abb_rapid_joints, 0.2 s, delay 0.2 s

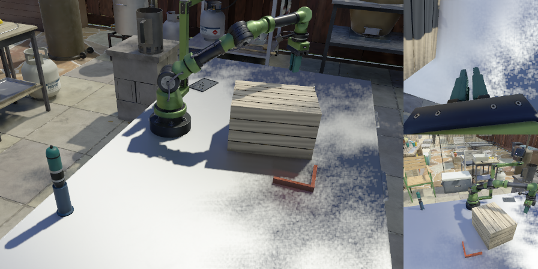R joints -17 53 55 49 -78 113 -18, 428 343 206, 0 0 -100, -60 80 0, 13. Camera 542 -1176 745, -28 81 -51, 94 34 3
MoveAbsJ [-17.2,53.0,55.3,49.5,-78.4,112.9,-18.4], vmax, fine, tool0;
g_MoveTo 13.1;

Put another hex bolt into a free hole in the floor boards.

MoveAbsJ [-21.6,53.2,60.3,58.9,-78.2,106.6,-17.6], vmax, fine, tool0;
